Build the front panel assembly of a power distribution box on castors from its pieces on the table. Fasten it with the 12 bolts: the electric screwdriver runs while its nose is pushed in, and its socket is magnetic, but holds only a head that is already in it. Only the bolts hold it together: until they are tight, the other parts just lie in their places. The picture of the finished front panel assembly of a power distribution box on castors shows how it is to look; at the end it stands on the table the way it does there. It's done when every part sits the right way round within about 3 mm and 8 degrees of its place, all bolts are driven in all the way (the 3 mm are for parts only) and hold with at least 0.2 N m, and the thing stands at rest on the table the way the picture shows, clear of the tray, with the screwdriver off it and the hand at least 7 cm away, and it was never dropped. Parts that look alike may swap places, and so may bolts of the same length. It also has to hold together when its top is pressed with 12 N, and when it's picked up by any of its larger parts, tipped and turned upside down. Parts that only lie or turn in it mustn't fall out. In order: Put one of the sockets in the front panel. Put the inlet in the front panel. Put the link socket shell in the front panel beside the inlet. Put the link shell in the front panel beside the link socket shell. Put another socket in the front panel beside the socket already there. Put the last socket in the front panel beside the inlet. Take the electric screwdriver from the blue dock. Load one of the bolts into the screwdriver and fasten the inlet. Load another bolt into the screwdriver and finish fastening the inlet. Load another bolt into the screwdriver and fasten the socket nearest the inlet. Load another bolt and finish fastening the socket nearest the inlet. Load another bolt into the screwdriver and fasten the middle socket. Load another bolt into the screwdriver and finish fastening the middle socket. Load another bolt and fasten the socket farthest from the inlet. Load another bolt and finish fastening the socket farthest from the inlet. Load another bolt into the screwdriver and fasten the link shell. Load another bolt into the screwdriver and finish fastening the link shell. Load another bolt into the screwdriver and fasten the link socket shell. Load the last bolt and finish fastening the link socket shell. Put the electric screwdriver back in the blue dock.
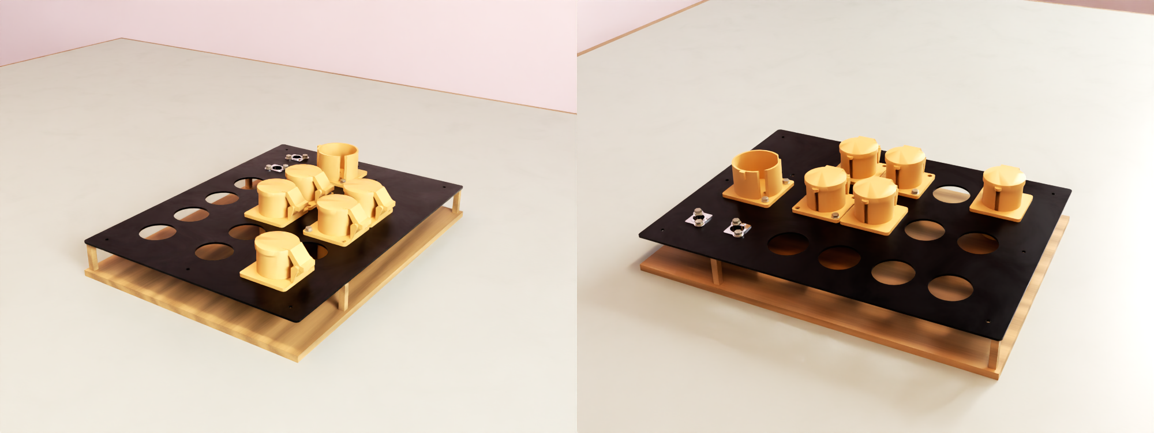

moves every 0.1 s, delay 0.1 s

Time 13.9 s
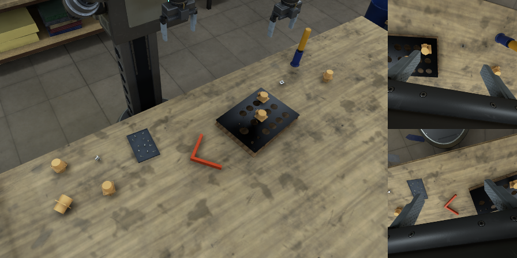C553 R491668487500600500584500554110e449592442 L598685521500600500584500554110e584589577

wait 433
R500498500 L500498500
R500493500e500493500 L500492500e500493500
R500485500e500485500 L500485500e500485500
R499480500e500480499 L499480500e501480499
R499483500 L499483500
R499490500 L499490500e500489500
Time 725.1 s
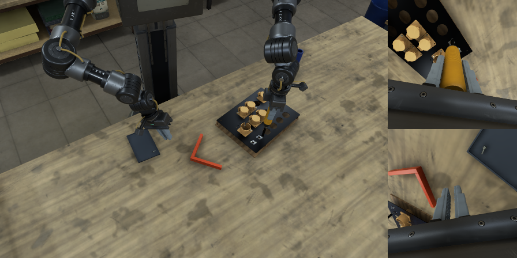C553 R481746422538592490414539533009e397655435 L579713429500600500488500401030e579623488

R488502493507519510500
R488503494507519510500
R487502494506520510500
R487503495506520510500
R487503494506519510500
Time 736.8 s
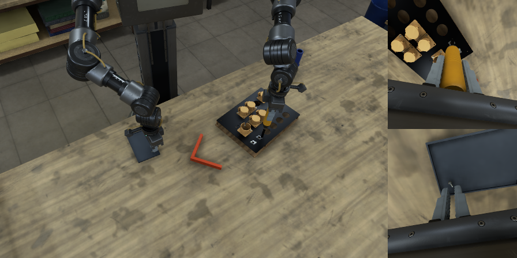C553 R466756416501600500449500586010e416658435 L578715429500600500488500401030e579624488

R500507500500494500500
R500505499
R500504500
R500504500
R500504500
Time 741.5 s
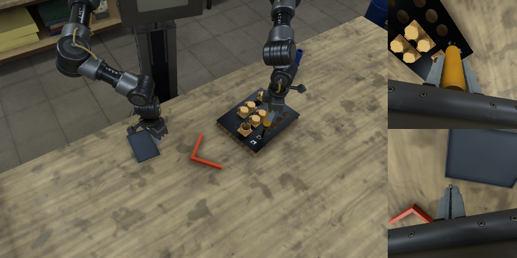C553 R472748418513599493425514565001e409652433 L578716429500600500488500401030e579625488

R516497506494481489500
R516498506493481489500
R516498506493481490500 L500506500
R516497507492481490500
R516497507492481490500
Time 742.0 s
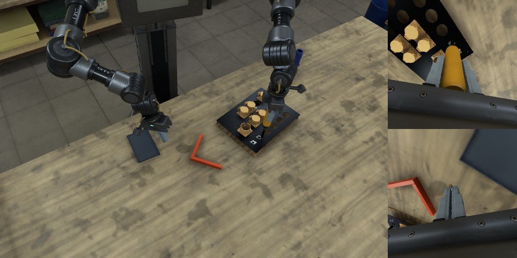C553 R479747421533594490413534535001e402654434 L578716429501600500488500401030e579625487

R516497507491481490500e488504502
R517497506490482490500
R517497507489483490500
R517497507488484490500 L501506501
R517496507487484490500
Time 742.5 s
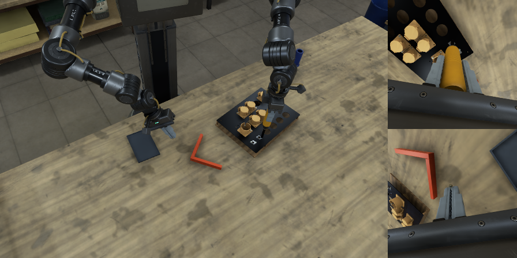C553 R487745424551585488414551499001e397656435 L578717429501600500488500401030e579625487

R517496507486485489500
R517496507485486489500 L500505500
R517497507485487490500
R518496507484488490500e498513504 L500505500
R519496508483489490500
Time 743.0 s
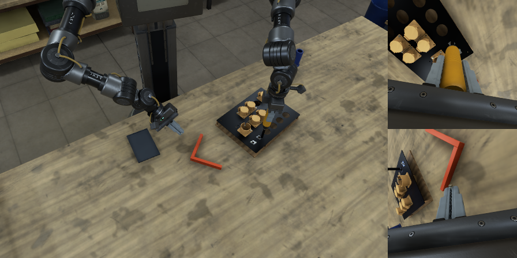C553 R496743428568572484428560465001e393663437 L578717429501600500488500401030e579625487

R519495508482490491500
R519496508481491492500
R520495507480492492500
R520495507479493493500
R519495508479495494500
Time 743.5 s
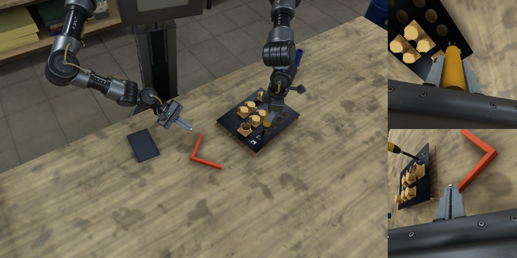C553 R505740431580555476445553436001e394671439 L578717429500600500488500401030e579625487

R520495508478497495500
R520495508478498495500e518523509
R521495507477500496500
R519495507477502497500
R519495508478503497500
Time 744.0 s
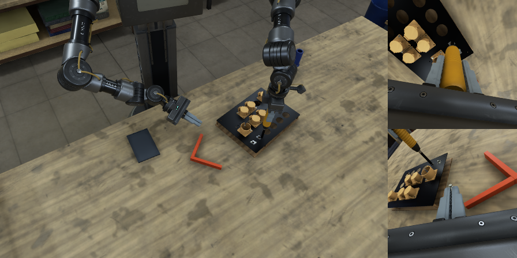C553 R515738435585537464452529417001e402681443 L578717429500600500488500401030e579625487

R518494508478503497500
R516496506481502497500
R511497504486501498500
R506498502492501499500
R503499501
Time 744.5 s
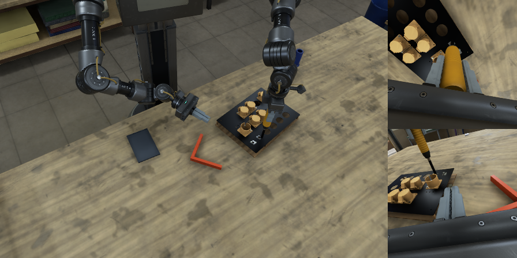C553 R523735438585520451450502414001e412693450 L578717429500600500488500401030e579625487

hold
R501500500
hold
hold
hold
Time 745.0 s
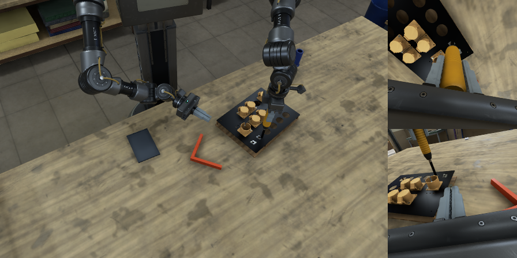C553 R524735439585518450449500414001e414694451 L578717429500600500488500401030e579625487

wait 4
L500502500
L500500500
L500496500
L500494500
L500487501
L500478501
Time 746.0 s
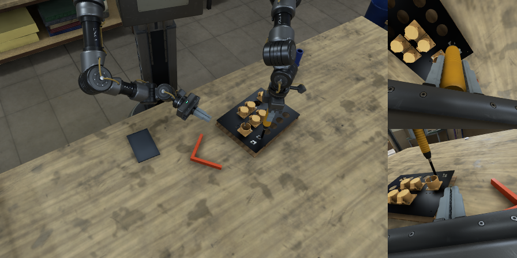C553 R524735439585518450449500414001e414694451 L578716429500600500488500401030e579625488

L496470502
L491466502
L477469503
L461477506
L449484509
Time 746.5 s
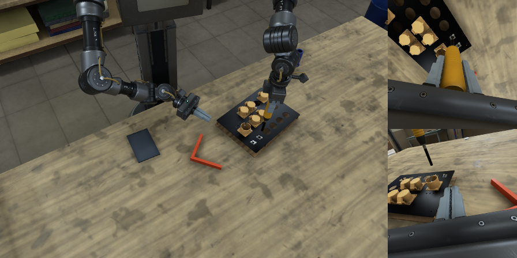C553 R524735439585518450449500414001e414694451 L575703429500600500488500401030e579616489

L445486510
L444485510e485485496
L444486509e480481495
L445486509
L445486509
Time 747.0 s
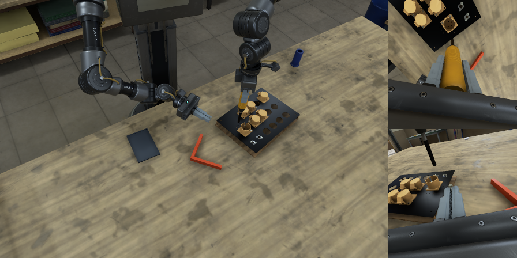C553 R524735439585518450449500414001e414694451 L549696434501600500488500401030e573609488

L450486509e477490494
L454487507e475487495
L466491506e479487497
L478494504
L490497503e493494500
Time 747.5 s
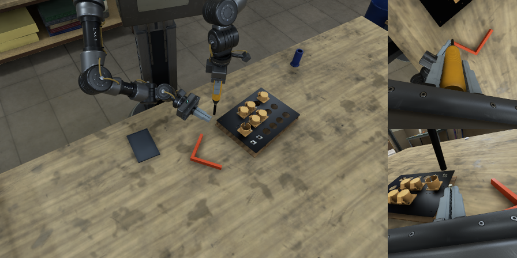C553 R524735439585518450449500414001e414694451 L525690438500600500488500401030e561603486

L496498501
L499499500
hold
hold
hold
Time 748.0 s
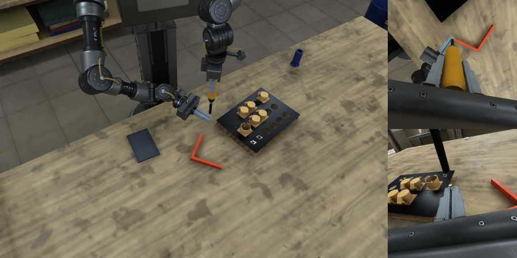C553 R524735439585518450449500414001e414694451 L522689439500600500488500401030e559601485

hold
hold
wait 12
L500501501
L501505501
L502509500
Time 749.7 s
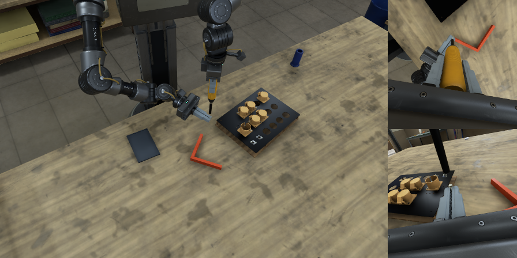C553 R524735439585518450449500414001e414694451 L522690439500600500488500401030e559601485

L502512500
L502511500
L501508500
L501504500
L500503501
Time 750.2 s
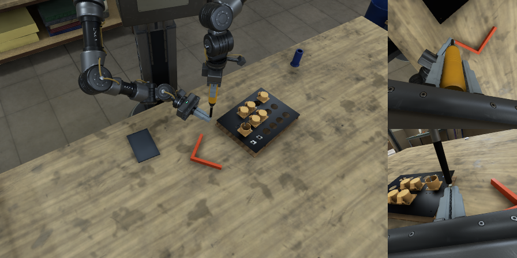C553 R524735439585518450449500414001e414694451 L523695439500600500488500401030e560605484

L500502501
L499502500
L499502500
L499504500
L500505500
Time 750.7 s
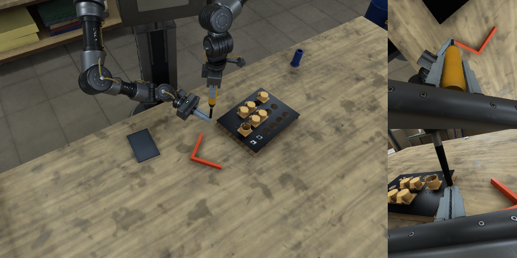C553 R524735439585519450449500414001e414694451 L523696439500600500488500401030e560606484

L500507501
L500506501
hold
L500501500
L500498501
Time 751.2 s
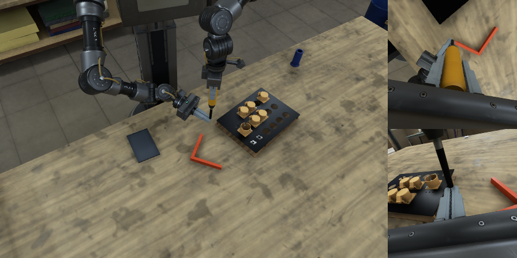C553 R524736439584519450449500414001e414694451 L523698439500600500488500401030e560607483

L500497501
L500498501
hold
hold
hold
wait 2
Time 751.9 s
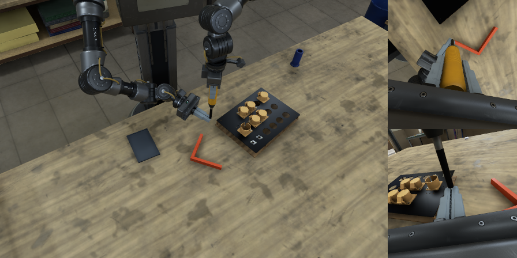C553 R524735439585518450449500414001e414694451 L523697439500600500488500401030e560606484

hold
hold
hold
hold
R500499500500500499514
R500499500500500500509
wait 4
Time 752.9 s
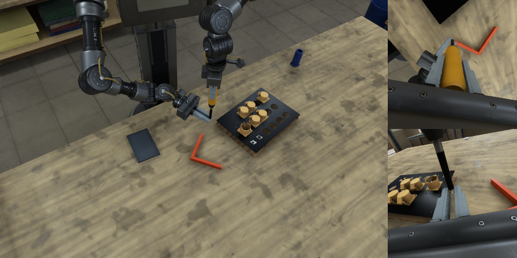C553 R524735439585518450449500414009e414694451 L523697439500600500488500401030e560607484

L500498500
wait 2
L500497501
L500495501
L500493500
L500491500
L500490500
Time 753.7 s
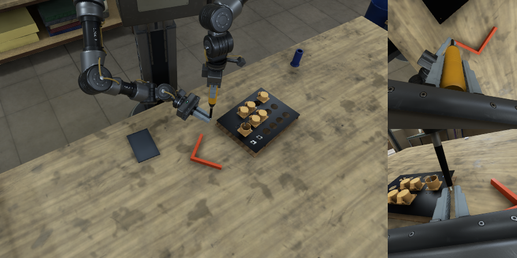C553 R524735439585518450449500414009e413694451 L523696439500600500488500401030e560606484

L500491501
L500494501
hold
hold
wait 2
L499499500
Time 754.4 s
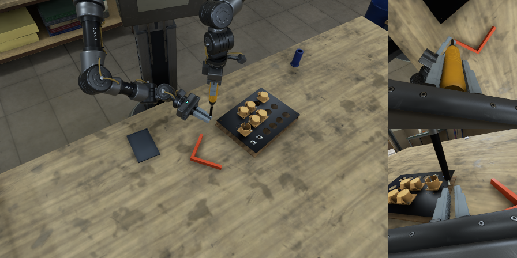C553 R524735439585518450449500414009e413694451 L523693439500600500488500401030e560604485

hold
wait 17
R498500501 L502498500
R493499504 L508498499
R487497506500500500530e491497497 L517498498e508497505
R479494506502500502500 L529499496
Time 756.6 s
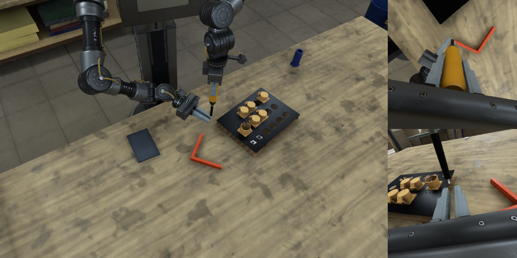C553 R523735439585518450449500414009e413694451 L524693439500600500488500401030e561604485

R471491501504501505500 L540501494
R462488493508503509500 L550505492
R456485487510504512500e461457477 L554508491
R453483484512504514500 L555509490
R451483484513504515500 L556509490
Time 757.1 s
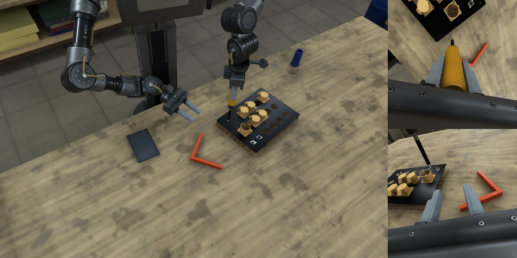C553 R507730438580532450446503416039e399684445 L544695435500600500488500401030e570605488

R451483485513504516500 L555509492
R450483485513504516500e472421484 L551510492
R448483484513504516500e474425491 L544514494
R446483484513505516500 L531519495
R445482483513505517500 L515522498
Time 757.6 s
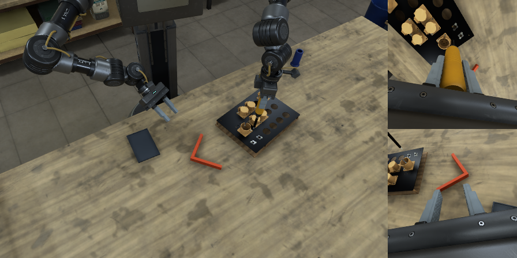C553 R483722431566560455440506420039e382651437 L570701430500600500488500401030e577612490

R445482483514505517500 L503522499
R445482484514505517500e480453510 L499519501e505517497
R445482485514505517500 L499515501
R446482485513505517500 L500510501
R447481485513505517500 L499506500
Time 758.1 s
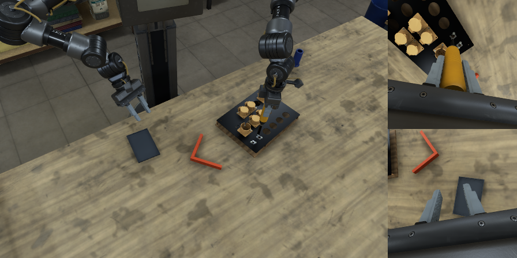C553 R457713424544583467432507427039e371625441 L574711429500600500488500401030e579620488

R447479485513505516500 L499501500
R447479485513505516500e489481510
R446479486513505516500 L500499501
R448480487513505516500 L500499500
R453481488512504515500 L500500500
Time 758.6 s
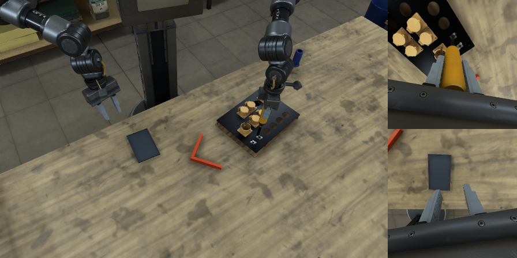C553 R431704418519597485425504433039e364614446 L574713430500600500488500401030e579621488

R461484490511504513500
R473488493507503509500
R483493496504502506500
hold
R497499500501500501500
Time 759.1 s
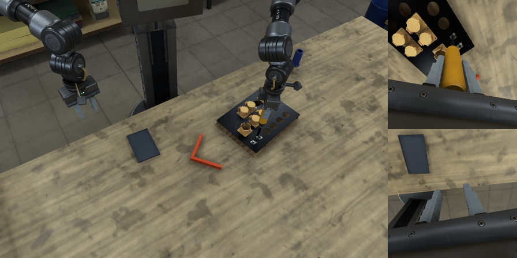C553 R414697413501600499422500438039e366608447 L574713429500600500488500401030e579621488

hold
hold
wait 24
L500501501
L500502501
L500502501
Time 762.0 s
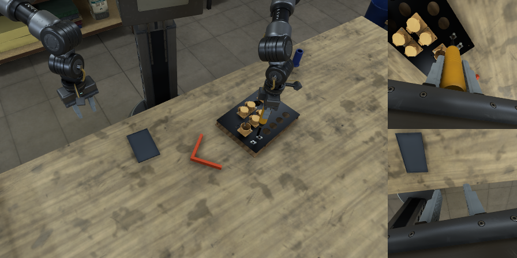C553 R413697413500600500422500438039e366608447 L574713430500600500488500401030e579621488

L500500500
L500500500
hold
hold
hold
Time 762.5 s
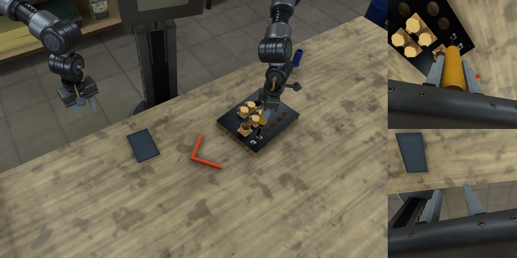C553 R413697413500600500422500438039e366608447 L574714430500600500488500401030e579622488

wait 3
L500499500
L500501500
L500502500
L500503501
L500502501
hold
L500503500
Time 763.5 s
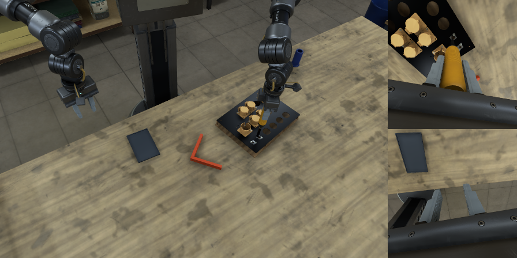C553 R413697413500600500422500438039e366608447 L574715430500600500488500401030e579623488

hold
hold
hold
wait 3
L500504500
L500505500
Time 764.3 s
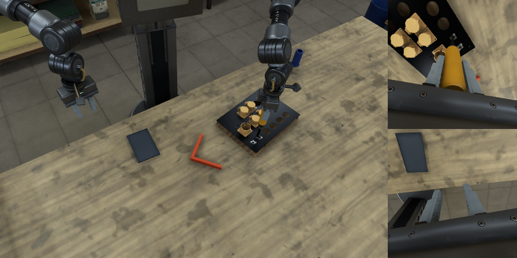C553 R413697414500600500422500438039e366608447 L574715430500600500488500401030e578623487

L500505500
L500505500
hold
L500505500
L500505500
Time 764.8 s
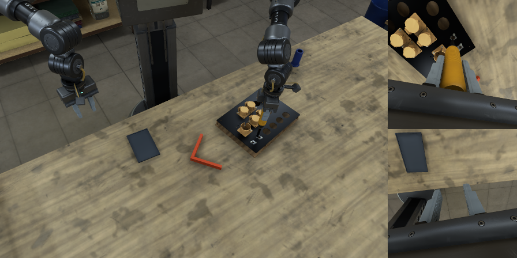C553 R413697414500600500422500438039e366608447 L574716429501600500488500401030e578623487

hold
L500505501
hold
L501505500
L501505500
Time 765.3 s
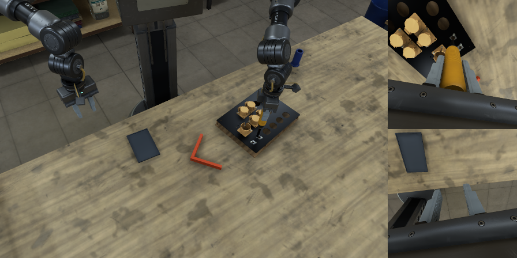C553 R413697414500600500422500438039e366608447 L574716430501600500488500401030e578624487

hold
hold
hold
L500505501
hold
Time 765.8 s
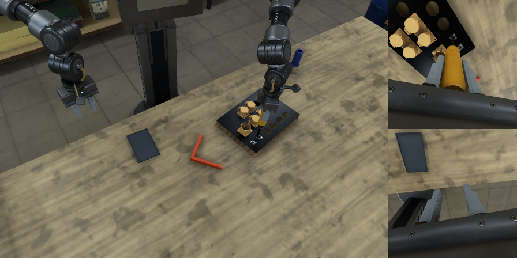C553 R413697414500600500422500438039e366608447 L574716430500600500488500401030e578624487

hold
L500505500
hold
L500506500
hold
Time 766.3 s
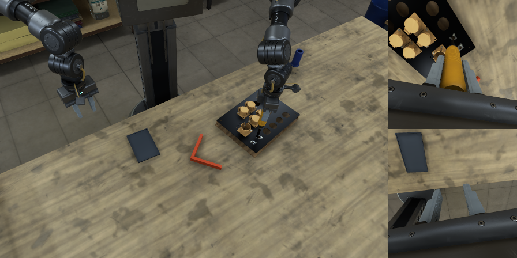C553 R413697414500600500422500438039e366608447 L574717430501600500488500401030e578624487

hold
hold
hold
hold
hold
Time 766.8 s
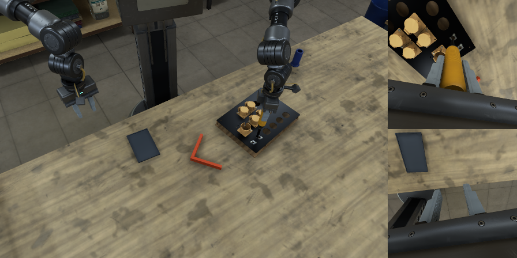C553 R413697414500600500422500438039e366608447 L574717430501600500488500401030e578624487

hold
hold
hold
hold
hold
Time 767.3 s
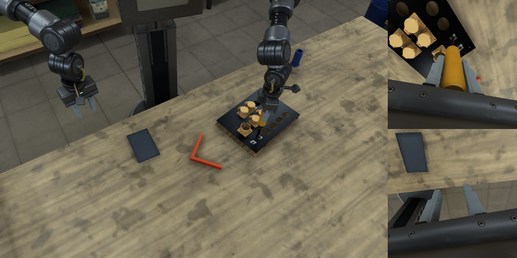C553 R413697414500600500422500438039e366608447 L574717430501600500488500401030e578624487

hold
hold
hold
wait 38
L501502501
L501499501
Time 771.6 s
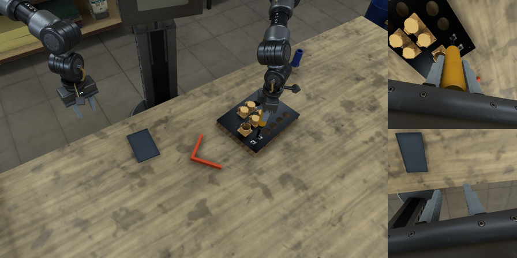C553 R413697414500600500422500438039e366608447 L574717430501600500488500401030e578624487

L501497501
L500495500
L500489500
L500482500
L499473501
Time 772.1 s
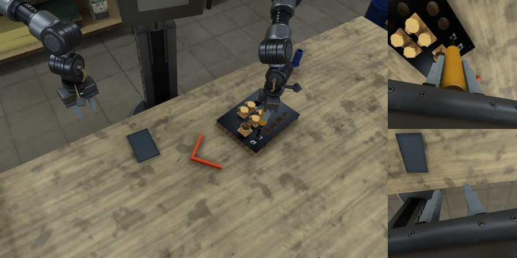C553 R414697413500600500422500438039e366608447 L574714429500600500488500401030e579623488

L498471502
L499474501
L500482500
L500491500
hold
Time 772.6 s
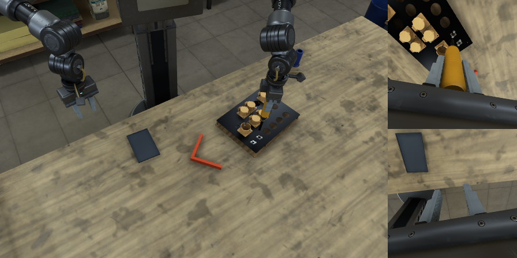C553 R413697413500600500422500438039e366608447 L574703430500600500488500401030e579616489

hold
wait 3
R501499500 L501499501 B500500503
R505499499500499500500 L505499504500499500500 B500500512
R514500496500497500500 L513499511500497500500 B500500526
R526500494500495500500 L522499520500495500500 B500500540
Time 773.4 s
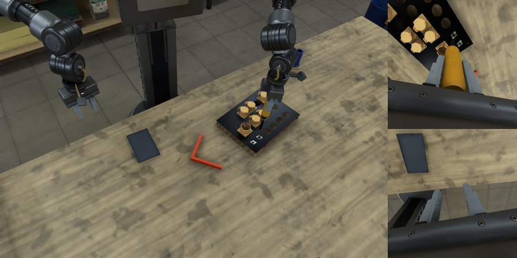C553 R415697412501600500422501437039e368608446 L576703431500600500490500401030e580615491

R535499494500494501500 L528500527500494501500 B500500552
R537498496499494501500 L528500529499494501500 B500500561
R532499498499495500500 L523499528500494500500 B500500570
R525499500500496500500 L516498525500495500500 B500500575
R519499500500496499500 L510497520500496500500 B500500578
